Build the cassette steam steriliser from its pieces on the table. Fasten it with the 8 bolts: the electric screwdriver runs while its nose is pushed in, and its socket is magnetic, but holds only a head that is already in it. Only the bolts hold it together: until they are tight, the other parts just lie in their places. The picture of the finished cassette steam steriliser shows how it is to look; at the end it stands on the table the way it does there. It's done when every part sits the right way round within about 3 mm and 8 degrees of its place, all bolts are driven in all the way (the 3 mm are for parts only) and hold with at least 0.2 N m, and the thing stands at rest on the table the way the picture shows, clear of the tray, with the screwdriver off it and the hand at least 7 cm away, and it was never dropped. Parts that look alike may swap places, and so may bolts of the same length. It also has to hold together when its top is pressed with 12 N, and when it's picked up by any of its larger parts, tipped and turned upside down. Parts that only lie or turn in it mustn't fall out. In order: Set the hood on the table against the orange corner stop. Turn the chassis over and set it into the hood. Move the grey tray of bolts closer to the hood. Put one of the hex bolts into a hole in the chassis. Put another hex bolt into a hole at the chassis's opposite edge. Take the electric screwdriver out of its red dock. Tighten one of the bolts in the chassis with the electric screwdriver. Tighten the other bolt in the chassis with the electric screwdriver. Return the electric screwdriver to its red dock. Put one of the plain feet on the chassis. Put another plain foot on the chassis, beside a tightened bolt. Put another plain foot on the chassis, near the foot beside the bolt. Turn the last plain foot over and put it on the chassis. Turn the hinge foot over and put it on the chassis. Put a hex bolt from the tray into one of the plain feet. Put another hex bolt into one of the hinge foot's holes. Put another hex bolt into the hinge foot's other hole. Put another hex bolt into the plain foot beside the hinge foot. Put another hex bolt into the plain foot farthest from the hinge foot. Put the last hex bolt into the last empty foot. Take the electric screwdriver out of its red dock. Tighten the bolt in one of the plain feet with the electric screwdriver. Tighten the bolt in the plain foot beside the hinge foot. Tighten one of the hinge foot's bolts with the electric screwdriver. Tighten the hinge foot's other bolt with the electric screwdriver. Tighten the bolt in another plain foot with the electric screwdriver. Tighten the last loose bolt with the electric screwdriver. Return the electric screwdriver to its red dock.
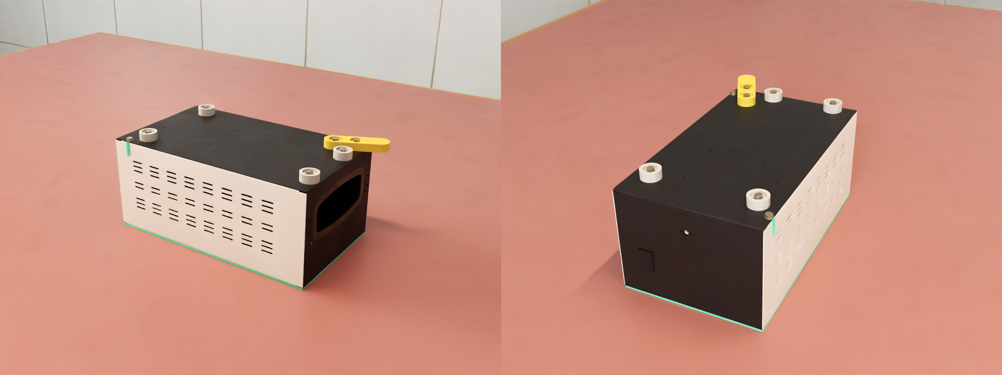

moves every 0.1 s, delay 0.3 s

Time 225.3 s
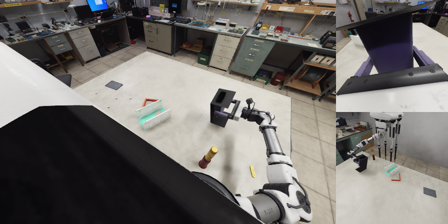C550 R577630371423514563560482578100e590616250 E535550

R501510507499508509500
R500510504499505506500
R500507501
R500504500
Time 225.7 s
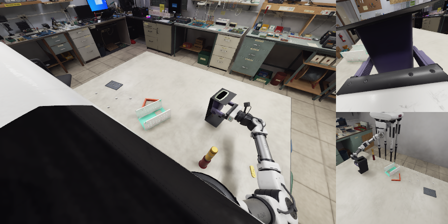C550 R578634376434504575575497566100e586624247 E535550

hold
hold
hold
hold
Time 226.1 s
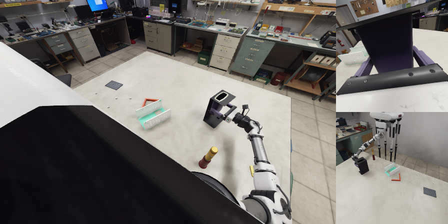C550 R578637377435503576576499565100e585626247 E535550

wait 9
R500499499
R500500499
R500501500
R500502500
R500503500
R500503500
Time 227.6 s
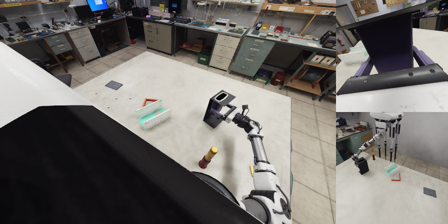C550 R578637376435503576576499565100e585626247 E535550

R499503500
R499503500
R499504499
R500504499
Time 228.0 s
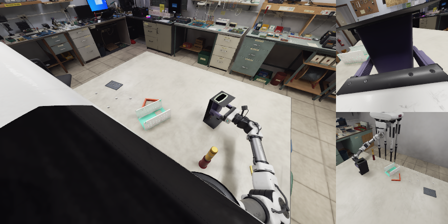C550 R578639377435503576576499565100e584627248 E535550

R500499500
hold
hold
hold
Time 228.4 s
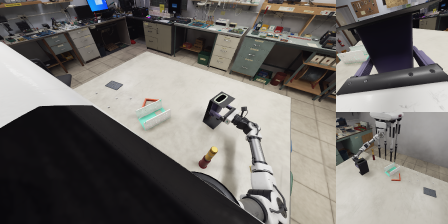C550 R578640376435503576576499565100e584628248 E535550

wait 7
R500500500500500500514
hold
hold
hold
hold
hold
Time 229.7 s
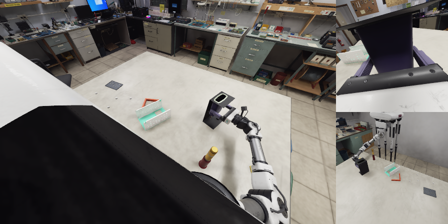C550 R578640377435503576576499565104e584627248 E535550

hold
hold
hold
hold
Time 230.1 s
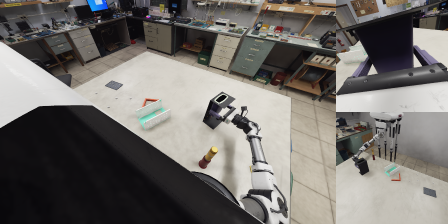C550 R578640377435503576576499565110e584627248 E535550

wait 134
R501500498
R504500495
R509500490
R513500484
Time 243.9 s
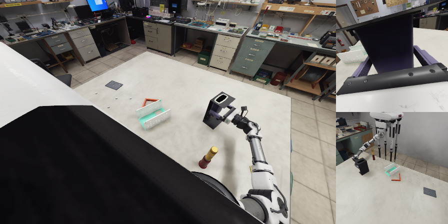C550 R578640376435503576576499565110e584627248 E535550

R517499480
R520499477
R521497475500500498500
R520495473500499496460
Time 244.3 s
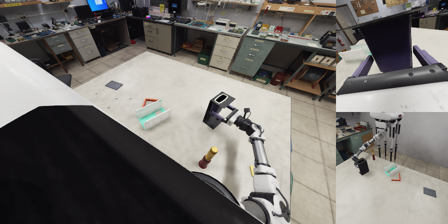C550 R582640371435503576576499565110e584627244 E535550

R518491471500496491460
R517487470500494485460
R516483469500493481500e515470481
R516481467499492478460
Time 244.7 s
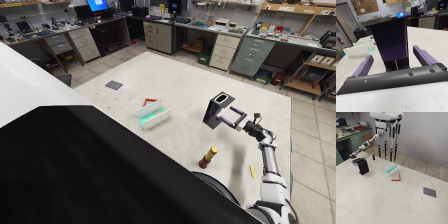C550 R591638360435506575575496566110e586624236 E535550

R516482465497492476460
R517484464496492476471
R518486465495492476500
R519487466493493475500
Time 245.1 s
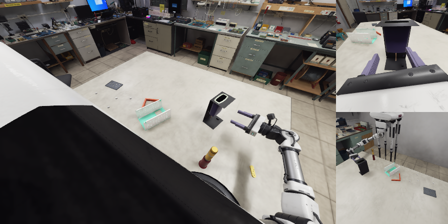C550 R598631346432526568564476573060e592610227 E535550

R521488468491494475500
R523489471490495475500
R526490476490497474500
R528490482490499474500
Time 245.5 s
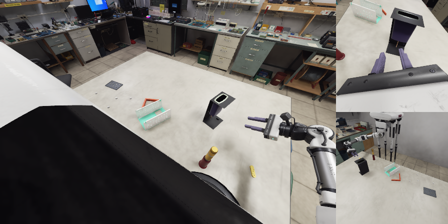C550 R606625331441556558544462582038e595594219 E535550

R529489492491501474500e501457497
R530488504493503474500
R527486518497505475500
R524485529501508478500
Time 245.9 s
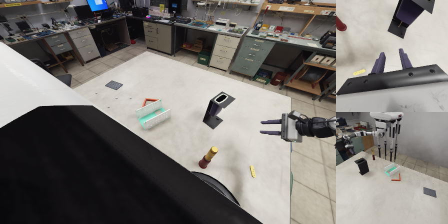C550 R618620322466582546526461588038e596576215 E535550

R517480540505509482500
R509478546508511486500
R501476548511513491500
R495475547513515496500
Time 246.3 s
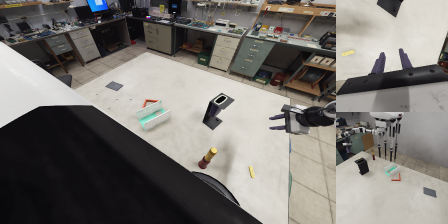C550 R629616331500589545520456588038e597567221 E535550

R491475542513517501500
R488476536513520505500
R486479528513523508500e496484514
R485483521512524510500
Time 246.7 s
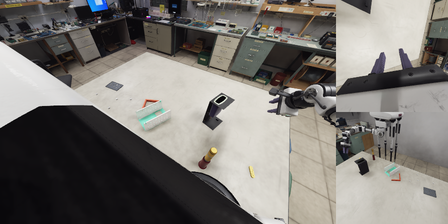C550 R629606351519580556530441575038e598561231 E535550

R485488515510524511500
R483490513509524511500
R481495510509525511500
R479497509509525511500
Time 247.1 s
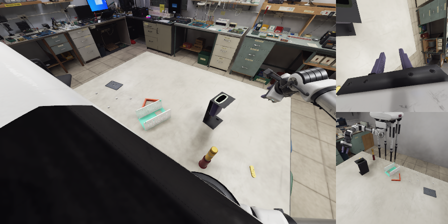C550 R623595362530573561559435548038e596552236 E535550

R475499509510525511500
R471501510511524511500
R468504511511524511500
R466506511511523510500
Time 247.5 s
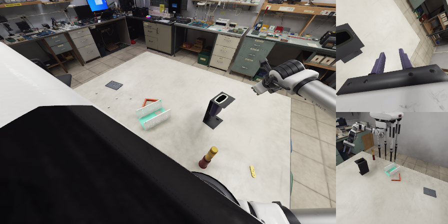C550 R614593366540571558581443514038e595548243 E535550

R463510510512521509500
R461512509512520508500
R460515507513519507500
R460517506514518507500
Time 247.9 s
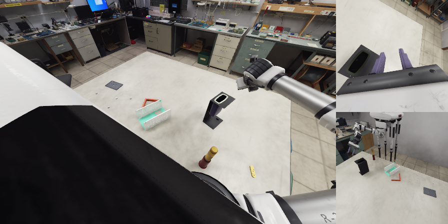C550 R600595371549568555587457476038e595550253 E535550

R461521503514517507500
R462523499515517507500
R466523496515515507500
R471523494513513507500
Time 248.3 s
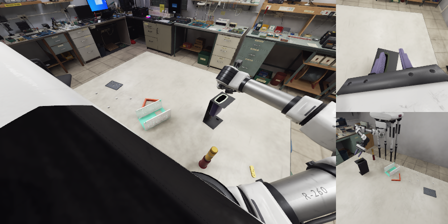C550 R583601373556563553580474446038e594556265 E535550

R479518494510510505500
R487512496507507503500
R493506498504503502500
hold
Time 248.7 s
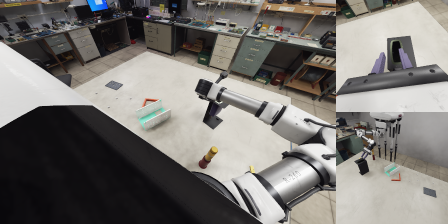C550 R569611372561558553568495427038e593566274 E535550

hold
hold
hold
R500500500
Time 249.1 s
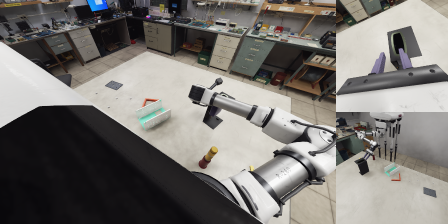C550 R567613371562557554565500424038e593568275 E535550

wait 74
R501502501
R503503503500501500500
R505506506499501499500
R507508508
R509510509499500499500
R512511510
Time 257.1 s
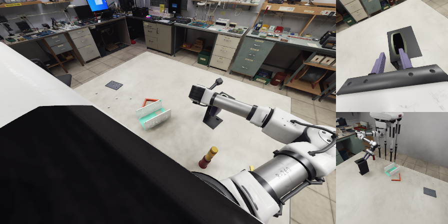C550 R568615372563557553565499424038e592569276 E535550

R513512510499500500500
R513513511
R513512511
R514512511
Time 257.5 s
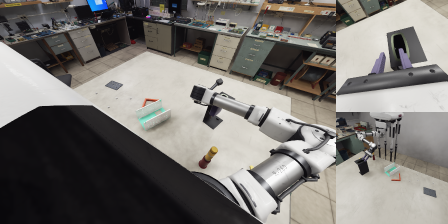C550 R572619376564557552564498424038e592571277 E535550

R513512510
R511510508
R507507506
R504504504
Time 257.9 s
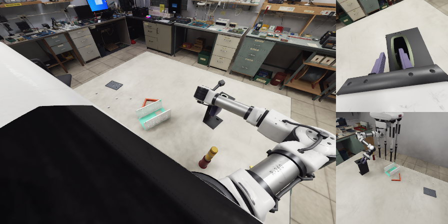C550 R578624381563557552564498424038e592574278 E535550

R502502502
hold
hold
hold
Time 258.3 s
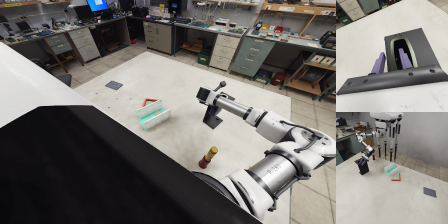C550 R581627383564557552564498424038e592576278 E535550

hold
hold
hold
hold
R500500500500500500462
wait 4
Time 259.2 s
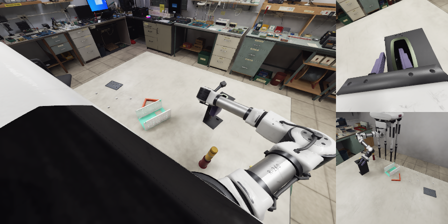C550 R581627383563557552565498424030e592576278 E535550

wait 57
R500499500
R500498500
R500494500
R500490500e500491501
R500485500
R499481499500500499500
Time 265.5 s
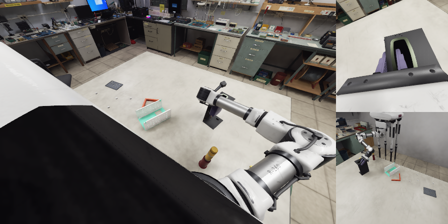C550 R581627383563558552564498424023e592575278 E535550

R499482499
R500480500
R500483500
R500487500
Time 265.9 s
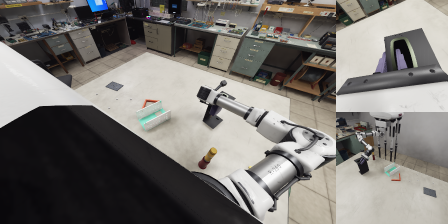C550 R580624383563557552565498424023e592574277 E535550

R500492499
hold
hold
R500498500
